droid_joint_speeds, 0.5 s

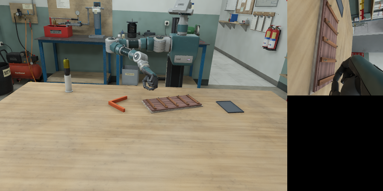R joints 72 85 -79 128 60 -35 -25, 505 -248 70, 61 -24 -75, 39 92 1, 0, tips 17 39 106, 19 52 108, 7 44 71, -10 41 64, -21 40 58. Torso joints 528. Base. Camera 1684 -306 527, -92 2 -38, 1 100 4

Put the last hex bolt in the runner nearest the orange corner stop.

[-0.52, -0.12, 0.09, -0.09, -1.78, 0.23, 0.96, 1.00, 0.000, 0.000, 0.000, 0.000, 0.000, 0.000, 0.000, 0.000, 0.003, 0.000, 0.000, 0.000, 0.000, 0.000, 0.000, -0.007, 0.000, 0.000, 0.000]
